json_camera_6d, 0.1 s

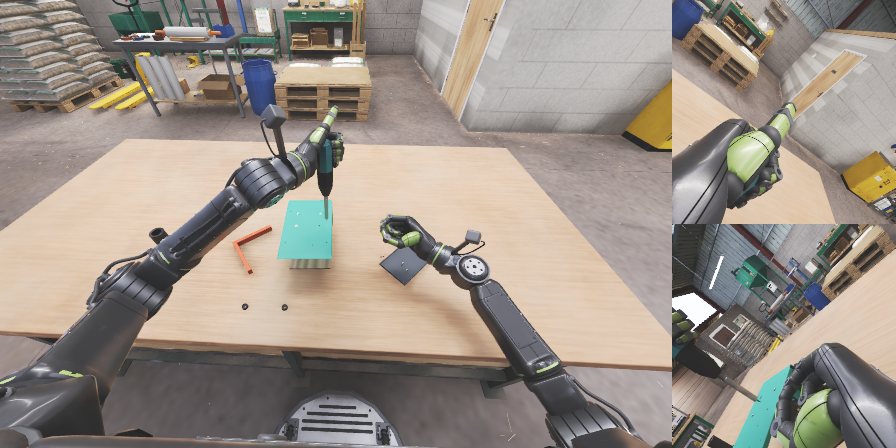R 105 14 583, -100 -3 4, 5 -75 66, 0, tips 18 40 106, 19 50 107, 7 44 67, -10 42 60, -22 40 54. L 41 -167 492, 96 -10 27, 26 70 -67, 0, tips 65 -96 80, 23 -35 66, 5 -34 70, -11 -34 72, -28 -40 76. Base. Head 2 47. Camera 1367, 0 -68 -73
{"right": {"position": [0.105, 0.014, 0.583], "rotation": [-0.009, -0.664, -0.748, 0.046, -0.747, 0.663], "gripper": 0.000, "thumb": [0.018, 0.040, 0.106], "index": [0.019, 0.050, 0.107], "middle": [0.007, 0.044, 0.067], "ring": [-0.010, 0.042, 0.060], "little": [-0.022, 0.040, 0.054]}, "left": {"position": [0.041, -0.167, 0.492], "rotation": [0.123, -0.708, -0.696, 0.257, 0.700, -0.666], "gripper": 0.000, "thumb": [0.065, -0.096, 0.080], "index": [0.023, -0.035, 0.066], "middle": [0.005, -0.034, 0.070], "ring": [-0.011, -0.034, 0.072], "little": [-0.028, -0.040, 0.076]}, "base": [0.000, 0.000, 0.000], "head": [0.034, 0.819]}

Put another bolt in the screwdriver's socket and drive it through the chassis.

{"right": {"position": [0.105, 0.018, 0.588], "rotation": [-0.138, -0.661, -0.737, -0.018, -0.742, 0.670], "gripper": 0.000, "thumb": [0.018, 0.042, 0.105], "index": [0.020, 0.049, 0.106], "middle": [0.007, 0.044, 0.067], "ring": [-0.010, 0.042, 0.060], "little": [-0.021, 0.040, 0.053]}, "left": {"position": [0.022, -0.165, 0.506], "rotation": [0.128, -0.711, -0.692, 0.271, 0.696, -0.665], "gripper": 0.000, "thumb": [0.065, -0.096, 0.080], "index": [0.022, -0.037, 0.062], "middle": [0.005, -0.037, 0.064], "ring": [-0.011, -0.035, 0.067], "little": [-0.028, -0.040, 0.074]}, "base": [0.000, 0.000, 0.000], "head": [0.035, 0.819]}
